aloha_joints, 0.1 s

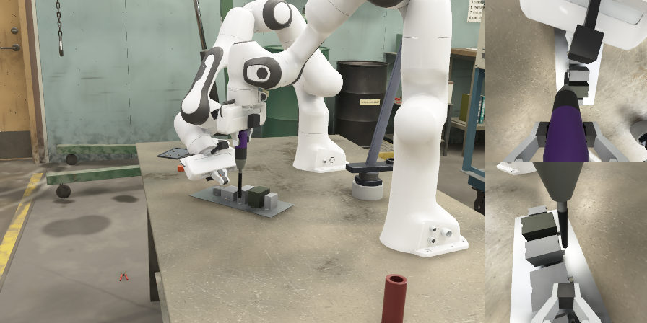R joints 11 31 12 126 67 55 31, 471 -49 826, -36 74 -57, 90 43 -2, 0. L joints 38 2 4 135 0 42 -6, 432 23 972, 1 0 -100, -75 -66 0, 37. Camera 793 1525 1346, -23 -93 -27, -97 23 1
[0.666, 0.037, 0.070, 2.364, -0.002, 0.740, -0.108, 0.46, 0.194, 0.543, 0.209, 2.194, 1.163, 0.958, 0.549, 0.00]

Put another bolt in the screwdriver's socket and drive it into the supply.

[0.672, 0.043, 0.075, 2.363, -0.002, 0.734, -0.097, 0.00, 0.194, 0.543, 0.209, 2.194, 1.163, 0.958, 0.549, 0.01]
